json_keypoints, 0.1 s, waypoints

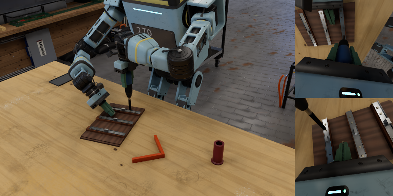R 396 -28 25, -18 68 -71, 96 26 0, 2. L 327 25 175, 0 0 -100, -100 0 0, 35. Base. Camera 1262 930 836, -66 -56 -50, -63 78 -3
{"right": {"points": [418.4, -109.7, 109.5, 385.7, -30.5, 24.7, 406.8, -24.8, 24.8]}, "left": {"points": [327.0, 24.8, 295.1, 299.3, 25.4, 175.2, 354.5, 25.2, 175.1]}, "base": [0.0, 0.0, 0.000]}

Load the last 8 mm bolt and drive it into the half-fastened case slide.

{"right": {"points": [418.0, -109.0, 104.3, 386.5, -30.2, 18.9, 405.8, -24.9, 18.9]}, "left": {"points": [327.6, 25.7, 295.1, 317.7, 26.1, 175.1, 338.1, 26.2, 175.2]}, "base": [-0.1, -0.2, 0.000]}
